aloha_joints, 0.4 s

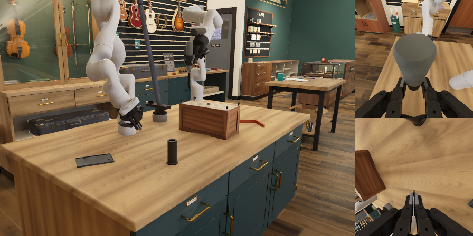R joints -54 38 -5 100 -18 73 47, 342 -508 137, -5 59 -81, -24 -79 -56, 2. L joints 73 22 43 84 -61 57 -109, 402 -210 412, 7 -74 -67, -99 -12 3, 30. Camera 1226 -1304 464, -62 75 -24, 77 64 1
[1.270, 0.382, 0.743, 1.468, -1.073, 0.994, -1.904, 0.35, -0.938, 0.659, -0.080, 1.753, -0.322, 1.278, 0.815, 0.02]

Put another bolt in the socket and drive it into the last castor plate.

[1.294, 0.402, 0.768, 1.481, -1.114, 0.955, -1.868, 0.00, -0.983, 0.695, -0.192, 1.736, -0.347, 1.352, 1.037, 0.00]
